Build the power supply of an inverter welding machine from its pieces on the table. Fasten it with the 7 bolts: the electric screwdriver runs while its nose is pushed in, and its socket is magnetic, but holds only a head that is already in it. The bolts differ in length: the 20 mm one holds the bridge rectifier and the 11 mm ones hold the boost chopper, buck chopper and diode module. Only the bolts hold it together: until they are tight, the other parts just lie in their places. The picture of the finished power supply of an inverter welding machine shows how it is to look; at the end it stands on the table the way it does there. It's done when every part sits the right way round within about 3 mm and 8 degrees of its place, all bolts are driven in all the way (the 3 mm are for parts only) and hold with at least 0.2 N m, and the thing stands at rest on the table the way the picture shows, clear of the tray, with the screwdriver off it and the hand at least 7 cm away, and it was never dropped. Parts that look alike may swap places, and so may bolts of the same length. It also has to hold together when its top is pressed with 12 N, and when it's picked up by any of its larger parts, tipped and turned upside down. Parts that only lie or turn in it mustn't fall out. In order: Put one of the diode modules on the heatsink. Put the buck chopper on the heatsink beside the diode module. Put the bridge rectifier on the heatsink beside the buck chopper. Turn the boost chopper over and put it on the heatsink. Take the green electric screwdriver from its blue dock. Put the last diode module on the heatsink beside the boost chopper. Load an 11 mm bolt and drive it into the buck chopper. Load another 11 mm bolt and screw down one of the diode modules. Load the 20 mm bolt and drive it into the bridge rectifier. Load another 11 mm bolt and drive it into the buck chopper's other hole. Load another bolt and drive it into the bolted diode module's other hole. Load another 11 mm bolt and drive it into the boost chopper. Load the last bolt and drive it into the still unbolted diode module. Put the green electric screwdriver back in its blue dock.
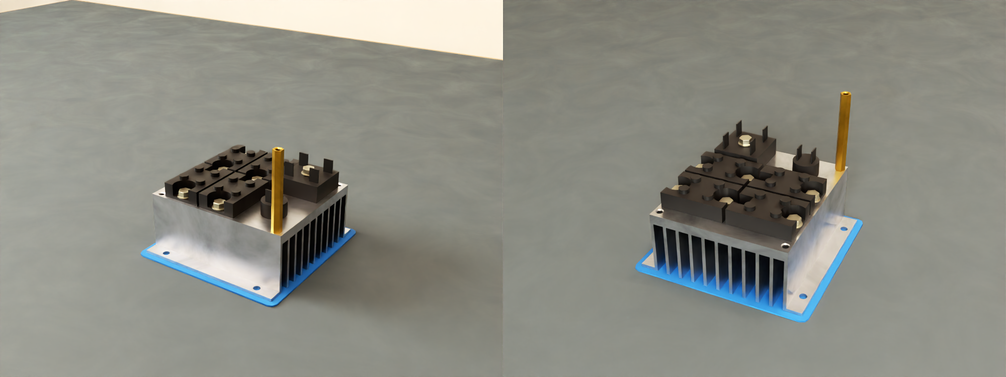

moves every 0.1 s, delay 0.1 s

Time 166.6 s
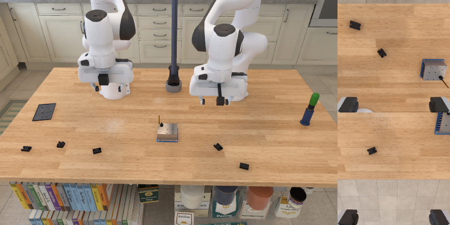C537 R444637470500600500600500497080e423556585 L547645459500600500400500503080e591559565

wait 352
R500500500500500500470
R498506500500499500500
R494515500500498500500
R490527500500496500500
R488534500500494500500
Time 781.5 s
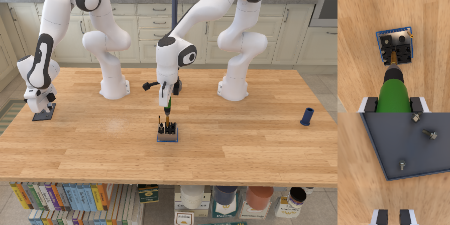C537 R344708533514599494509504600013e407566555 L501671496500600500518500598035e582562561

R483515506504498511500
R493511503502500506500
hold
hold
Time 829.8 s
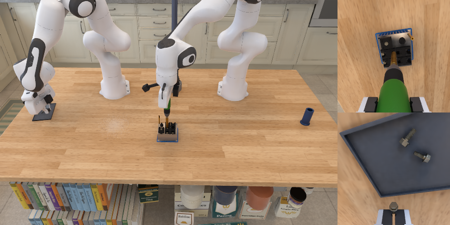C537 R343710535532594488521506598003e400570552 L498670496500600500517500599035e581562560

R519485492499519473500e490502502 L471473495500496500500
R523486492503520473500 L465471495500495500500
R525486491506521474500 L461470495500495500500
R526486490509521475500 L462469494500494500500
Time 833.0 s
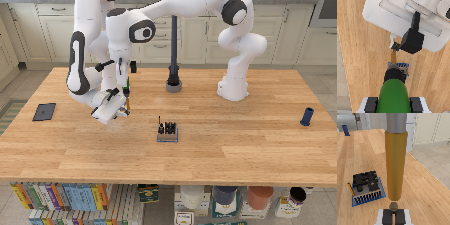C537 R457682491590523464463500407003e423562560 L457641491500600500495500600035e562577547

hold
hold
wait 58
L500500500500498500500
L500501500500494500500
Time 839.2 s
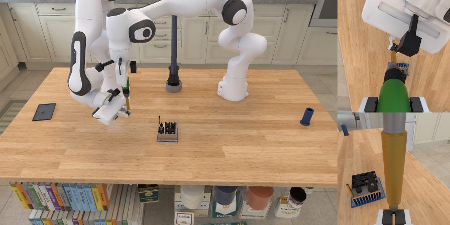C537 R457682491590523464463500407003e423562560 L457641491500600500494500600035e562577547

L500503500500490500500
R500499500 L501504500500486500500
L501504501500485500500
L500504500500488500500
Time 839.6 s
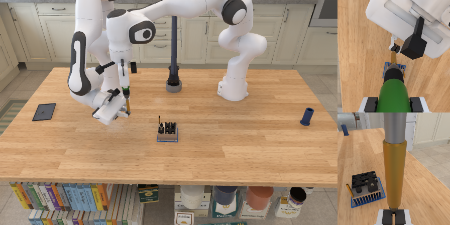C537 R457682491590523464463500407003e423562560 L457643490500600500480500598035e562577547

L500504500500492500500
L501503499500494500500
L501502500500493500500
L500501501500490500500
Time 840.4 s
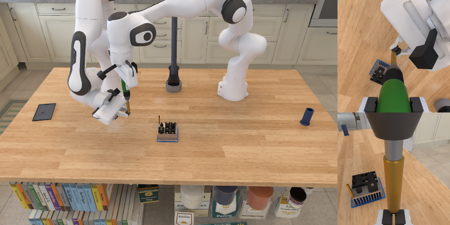C537 R457682491590523464463500407003e423562560 L457645490500600500449500586035e562577548

L499500500500491500500
L500500499500498500500
L501501499501503500500
L501501499500506500500
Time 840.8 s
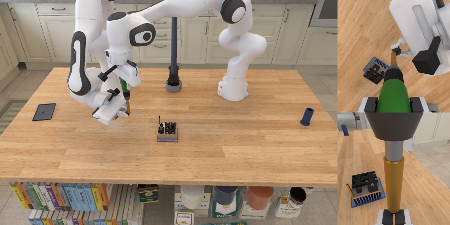C537 R457682491590523463462500407003e423562560 L457645490500600500439500579035e561577548

L500501500500506500500
hold
hold
hold
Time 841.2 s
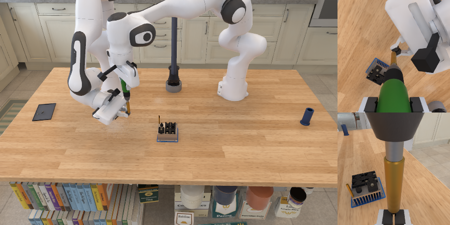C537 R457682491590523464462500407003e423562560 L457645490500600501444500583035e561577548

hold
hold
hold
hold
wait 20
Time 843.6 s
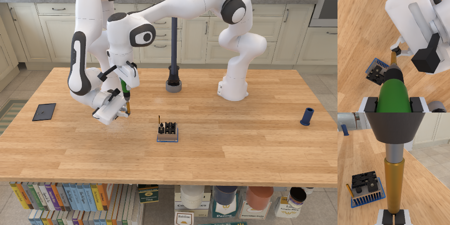C537 R457682491590523464463500407003e423562560 L457645490500600500444500583035e561577548

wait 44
R500500500500500500514
R500500500500500500511
hold
hold
hold
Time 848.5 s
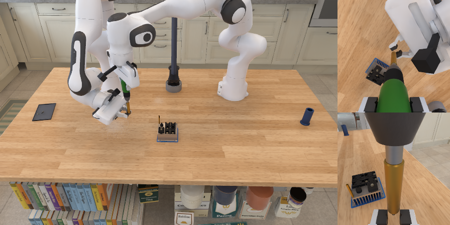C537 R457682491590523464463500407014e423562560 L457645490500600500444500583035e561577548

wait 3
R499500500 L501498500
R496500502 L502495500
R491500504499499500500 L505494500
R483500508497499501500 L512496501
R474501511494499503500 L521502503
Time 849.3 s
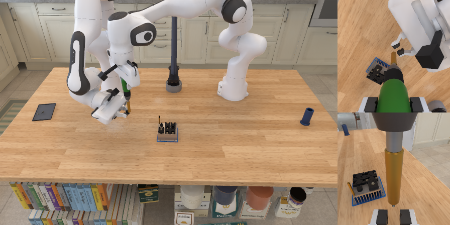C537 R455682491590523464463499407014e422562560 L458644490500600500444500583035e562576548

R465503514489497505500 L531511506
R459506515485495507500 L540517507
R453508516482494510500e489503495 L546520508
R450509517480493512500 L548520508
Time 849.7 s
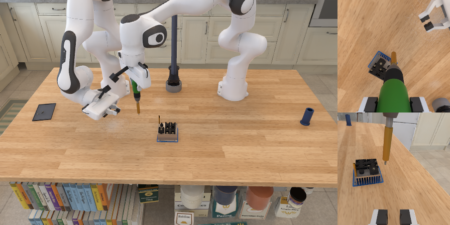C537 R439684498590525464469479407014e416562560 L473649492500600500445500583035e573567556

R450510516480493513500 L548522508
R452510516481493514500 L548523506
R452509518483492515500 L547522505
R451508519485492516500 L544520504
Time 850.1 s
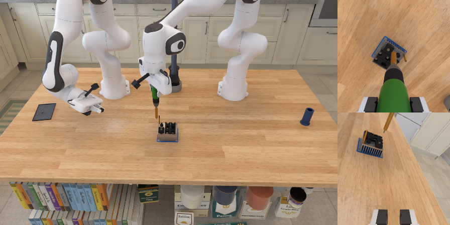C537 R421688504588531464482451414014e412563559 L491658495499600500445500583035e579562563

R452509519486492517500 L535520504
R453510519487491517500 L525520503
R452511520489491518500 L513517501
R452512520491491519500 L505512499
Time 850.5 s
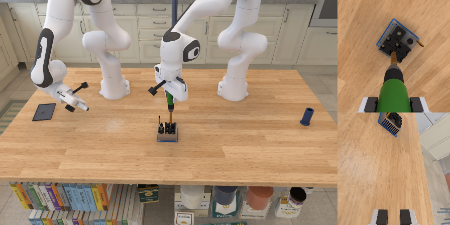C537 R398692514582546467510431428014e406563561 L507668496500600500444500583035e583560567

R452512519493490520500e496500500 L501506500
R451513518495490521500
R450513520496490522500
R450512522498490523500
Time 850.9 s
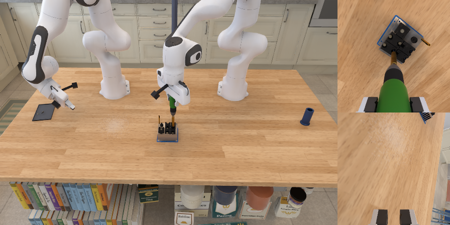C537 R378697523570565472540432439014e404564561 L507671496500600500444500583035e583560566

R450512520500490524500
R451512518502491524500
R451511518504491525500e503503491
R451510519505491525500
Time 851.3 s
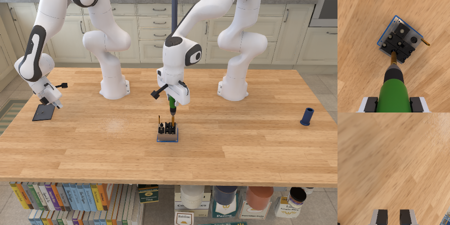C537 R357702532548586481568450447014e404564560 L507670496500600500444500583035e583560566

R450510519507492526500
R451511519508494526500
R458513516508496524500
R466514514507497519500
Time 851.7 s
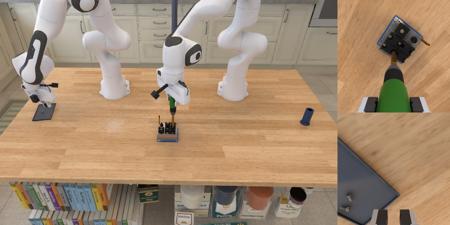C537 R337706540516598494586483452014e404569552 L507670496500600500444500583035e583560566

R477514509505498513500
R487512505502500507500
R495508501501500503500
hold
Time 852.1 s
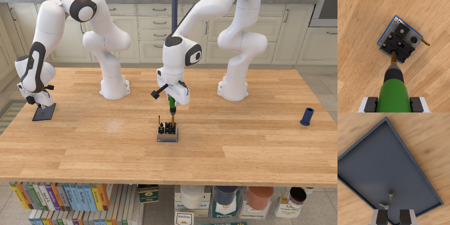C537 R329711544502600500588498453014e402573546 L507670496500600500444500583035e583560566

R500500499500500501500
hold
hold
hold
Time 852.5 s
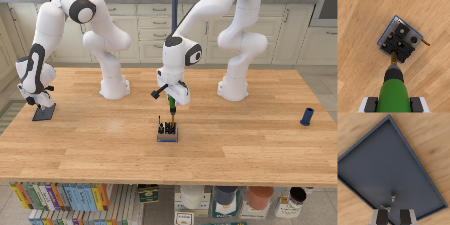C537 R329712544500600500588500453014e402574545 L507670496500600500444500583035e583560566

hold
hold
hold
hold
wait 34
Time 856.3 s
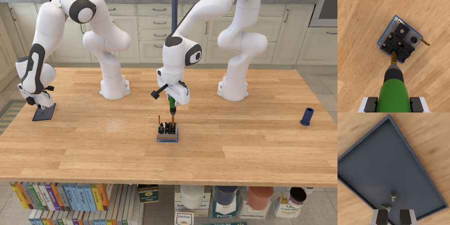C537 R329712544500600500588500453014e402574545 L507670496500600500444500583035e583560566

hold
hold
hold
hold
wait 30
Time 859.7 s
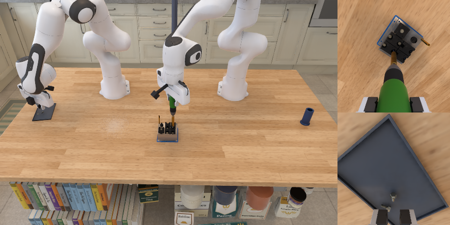C537 R329712544500600500588500453014e402574545 L507670496500600500444500583035e583560566

hold
hold
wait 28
R500501500
R500505499 L500500500
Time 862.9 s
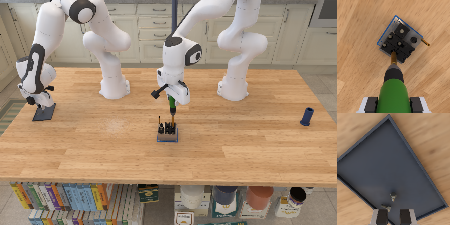C537 R329712544500600500588500453014e402574545 L507670496500600500444500583035e583560566

R500508499500499500500e498507492 L500501499
R500510499 L500503499
R499511500 L500503499
R499511500 L500504500
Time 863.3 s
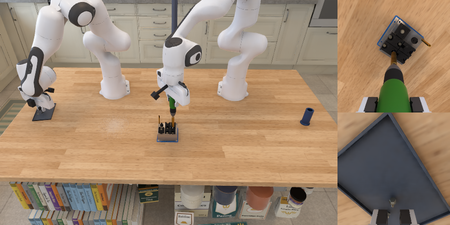C537 R328715543500600500589500454014e401576542 L507671496500600500444500583035e583560565

R499509499 L500504500
R499506500 L500504500
L500502500
hold
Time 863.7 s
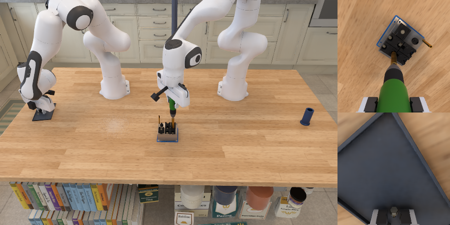C537 R328719543500600500589500454014e398579540 L507673496500600501444500583035e582561564

R500500500
R500500500500499500494
hold
R500500500500500500500
hold
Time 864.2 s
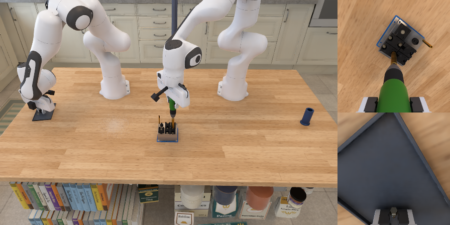C537 R328719543500600500589500454009e398579540 L507673496500600501444500583035e582561564

hold
R500500500500500500497
hold
R501500501
R503499503
R504499504
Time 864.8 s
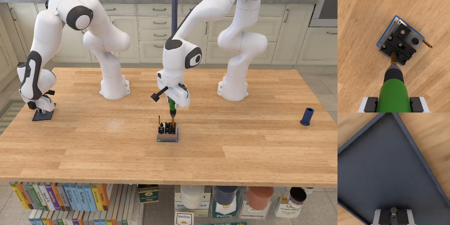C537 R329719544500600500589500454009e398579540 L507673496500600501444500583035e582561564

R503500504
R502501504
R501501503500500500505
R501501501
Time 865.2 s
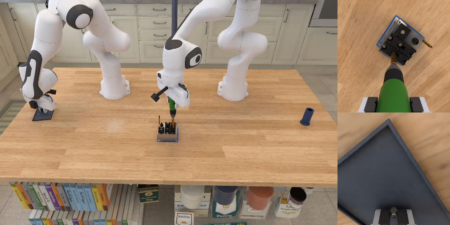C537 R330719545500600500589500454009e398578541 L507673496500600501444499583035e582561564

hold
hold
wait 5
R499499499
R499499498
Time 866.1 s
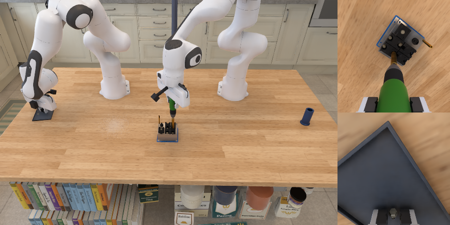C537 R330719545500600500589500454014e398578541 L507673496500600501444500583035e582561564

R499500496
R498501495
R498501496
R499500497
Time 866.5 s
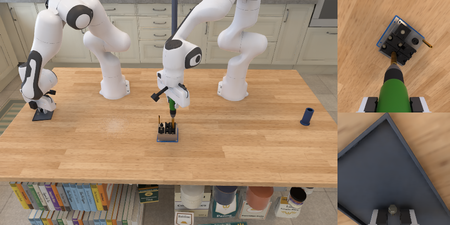C537 R329719544500600500589500454014e398579540 L507673496500600501444500583035e582561564

R500501499
hold
hold
hold
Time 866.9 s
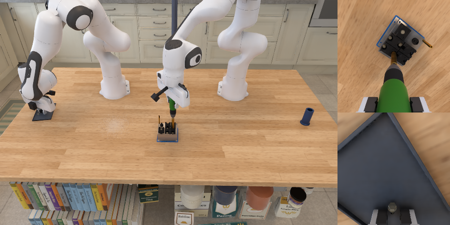C537 R329719543500600500589500454014e398579540 L507673496500600501444500583035e582561564

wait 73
L500500500
R499500499 L500501500
L500503500
R499500500 L500504500
R499500500 L500504500
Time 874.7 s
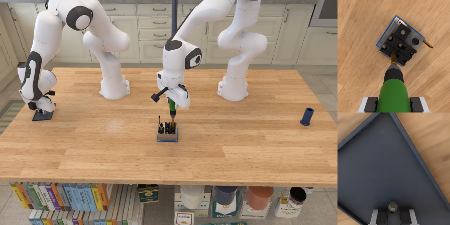C537 R329719543500600500589500454014e398579540 L507675496500600501444500583035e582561563

L500504500
L500505500
L500505500
hold
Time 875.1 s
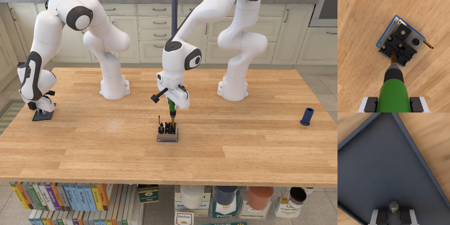C537 R328719543500600500589500454014e398579540 L507675496501600501444500583035e582561563

hold
hold
L501504501
hold
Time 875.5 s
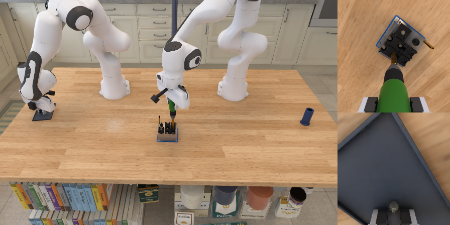C537 R328719543500600500589500454014e398579540 L507675496500600501444500583035e582561563

hold
hold
L500504500
hold
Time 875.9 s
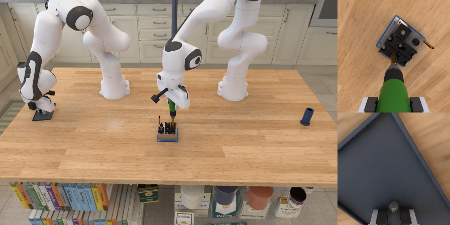C537 R328719543500600500589500454014e398579540 L507675496500600501444500583035e582561563

hold
L501504500
L500505501
hold
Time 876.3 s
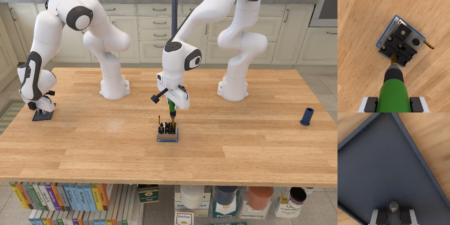C537 R328719543500600500589500454014e398579540 L507676496500600501444500583035e582561562

hold
L501504500
L501505500
hold
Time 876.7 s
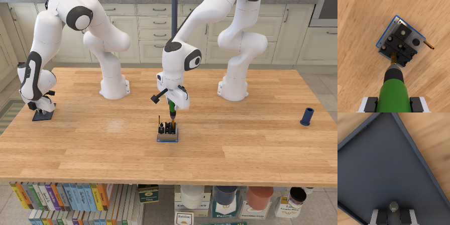C537 R328719543500600500589500454014e398579540 L507676496500600501444500583035e582561562

hold
hold
hold
hold
